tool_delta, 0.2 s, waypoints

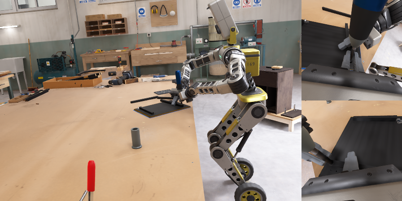R 111 498 1716, -46 58 -68, -83 -1 56, 0. L 165 464 1683, -33 52 79, 92 -2 40, 11. Base. Camera 521, -2 26 97, 100 8 0

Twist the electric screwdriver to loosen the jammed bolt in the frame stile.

R481501510500495502500 L501495500530502484489 B500500500
